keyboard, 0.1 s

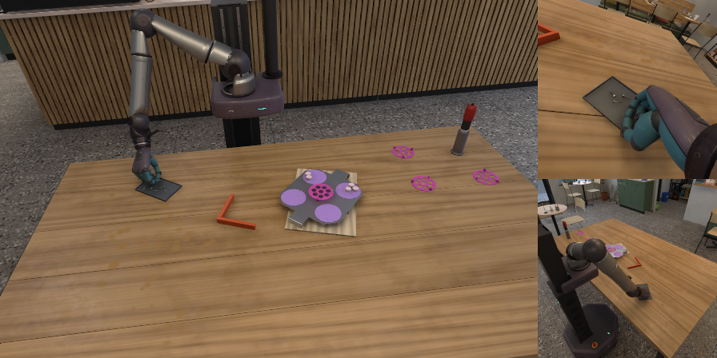R -459 873 1096, 33 94 -7, -21 0 -98, 0, tips 17 38 106, 19 51 108, 6 44 69, -10 40 62, -22 39 56. Base. Camera 877, -3 62 78, 100 4 0

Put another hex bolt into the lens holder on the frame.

> r1
